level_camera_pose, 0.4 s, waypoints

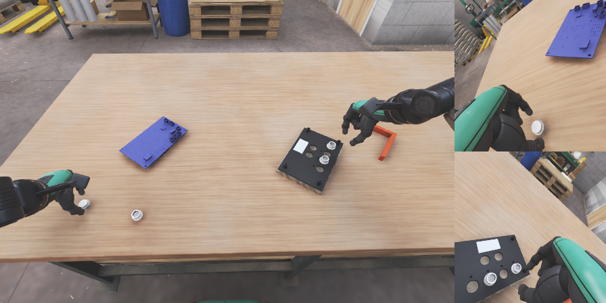R 328 403 394, 0 100 0, -11 0 99, 14, tips 15 26 124, 16 68 125, 6 43 74, -10 40 66, -22 40 60. L -365 484 245, 0 100 0, 37 0 -93, 26, tips 15 -19 125, 15 -75 126, 7 -43 74, -10 -40 66, -21 -39 59. Base. Head -1 42. Camera 516, 0 77 64, 100 0 0
R582601348500600500489500599014t500500500i500500500m500500500r500500500l500500500 L409621311500600500537500407026t500500500i500500500m500500500r500500500l500500500 B500500500 E500500

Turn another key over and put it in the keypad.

Rt501500500i500499500 L409625311500600500537500407026t500501500
